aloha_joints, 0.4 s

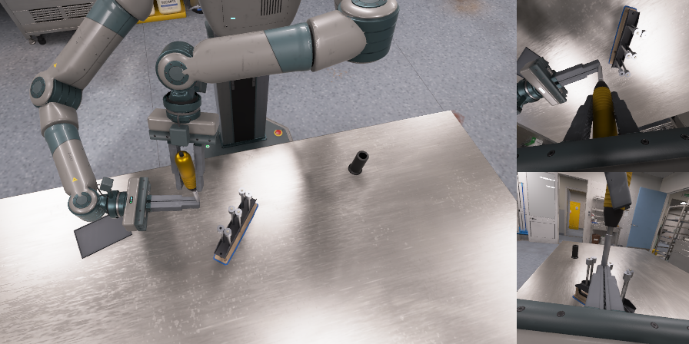R joints 20 55 -32 86 -35 65 -97, 563 -270 180, 17 98 -9, 98 -17 0, 1. L joints 99 -13 -95 85 -105 80 -99, 573 -265 302, 40 -13 -91, 34 94 1, 33. Torso joints 753. Camera 922 -217 922, -48 15 -87, 25 97 3
[1.727, -0.233, -1.654, 1.475, -1.840, 1.391, -1.735, 0.26, 0.356, 0.952, -0.554, 1.507, -0.607, 1.130, -1.690, 0.01, 0.753]

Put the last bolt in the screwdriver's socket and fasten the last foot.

[1.727, -0.230, -1.649, 1.476, -1.836, 1.390, -1.736, 0.00, 0.354, 0.951, -0.554, 1.508, -0.607, 1.130, -1.690, 0.11, 0.753]
